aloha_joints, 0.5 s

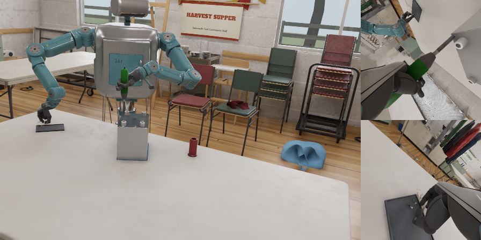R joints 64 60 -104 98 -117 91 -3, 311 -434 784, 0 1 -100, -63 -78 0, 3, tips 18 34 107, 18 60 108, 7 44 74. L joints 50 32 -57 114 24 -37 -61, 556 17 1075, 97 -15 -18, 18 97 16, 0, tips 18 -63 117, 22 -68 124, 5 -38 120. Torso joints 351. Base. Camera 2086 132 1459, -94 10 -33, 9 99 7
[0.870, 0.555, -0.990, 1.992, 0.426, -0.640, -1.057, 0.00, 0.018, -0.063, 0.117, 0.022, -0.068, 0.124, 0.005, -0.038, 0.120, 1.125, 1.049, -1.807, 1.706, -2.035, 1.580, -0.047, 0.03, 0.018, 0.034, 0.107, 0.018, 0.060, 0.108, 0.007, 0.044, 0.074, 0.351, 0.000, 0.000, 0.000]

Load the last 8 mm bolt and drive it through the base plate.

[0.873, 0.546, -0.993, 1.991, 0.426, -0.649, -1.055, 0.00, 0.022, -0.078, 0.107, 0.020, -0.051, 0.118, 0.005, -0.034, 0.117, 1.125, 1.050, -1.807, 1.706, -2.036, 1.579, -0.047, 0.03, 0.018, 0.034, 0.107, 0.018, 0.060, 0.108, 0.007, 0.044, 0.073, 0.351, 0.000, 0.000, 0.000]
